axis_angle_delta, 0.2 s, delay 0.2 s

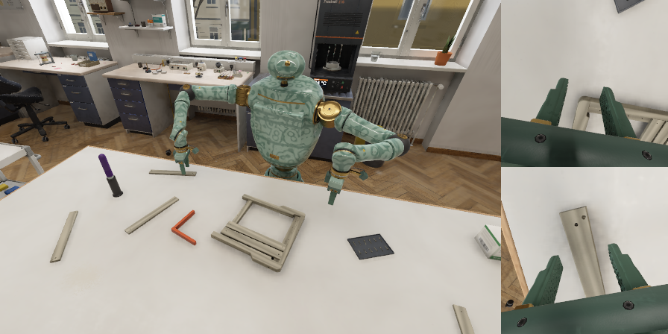R 476 -385 41, -1 0 -100, 89 46 -1, 58. L 409 391 153, 1 0 -100, 100 6 1, 41. Base. Camera 1193 487 823, -69 -43 -58, -53 85 0

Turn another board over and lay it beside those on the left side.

right position: 0.3 -0.6 -2.5; rotation: 0.92 -0.40 0.06 0.5
left rotation: 0.27 -0.74 0.61 0.1
base: 0.0 0.0 0.0
